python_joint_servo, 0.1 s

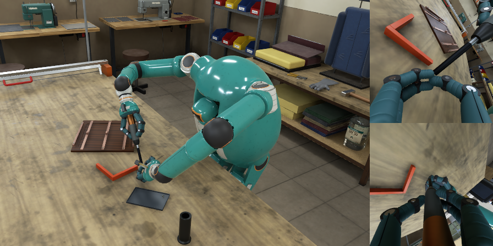R joints 59 69 -38 120 98 -60 -74, 434 -105 165, 8 66 -74, -65 60 46, 19, tips 0 -19 143, 12 17 145, -12 19 145. L joints 103 47 -123 96 -140 -28 -10, 436 -20 45, -7 -88 -47, -70 -30 65, 0, tips 0 4 129, 12 -4 131, -12 -3 130. Torso joints 442. Base. Camera 951 1044 890, -49 -73 -47, -84 54 5
right.servo_j([1.024, 1.202, -0.661, 2.093, 1.703, -1.046, -1.298])
right.gripper.move(0.019)
right.move_thumb(0.000, -0.019, 0.143)
right.move_index(0.012, 0.017, 0.145)
right.move_middle(-0.012, 0.019, 0.145)
left.servo_j([1.793, 0.823, -2.152, 1.680, -2.447, -0.493, -0.174])
left.gripper.move(0.000)
left.move_thumb(0.000, 0.004, 0.129)
left.move_index(0.012, -0.004, 0.131)
left.move_middle(-0.012, -0.003, 0.130)
torso.move(0.442)
base.move(0.000, 0.000, 0.000)

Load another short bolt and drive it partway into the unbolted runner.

right.servo_j([1.037, 1.218, -0.686, 2.118, 1.673, -1.017, -1.051])
right.gripper.move(0.004)
right.move_thumb(0.000, 0.008, 0.130)
right.move_index(0.012, -0.005, 0.135)
right.move_middle(-0.012, -0.003, 0.136)
left.servo_j([1.792, 0.821, -2.152, 1.678, -2.447, -0.494, -0.173])
left.move_thumb(0.000, 0.002, 0.128)
left.move_index(0.012, -0.001, 0.129)
left.move_middle(-0.012, -0.001, 0.129)
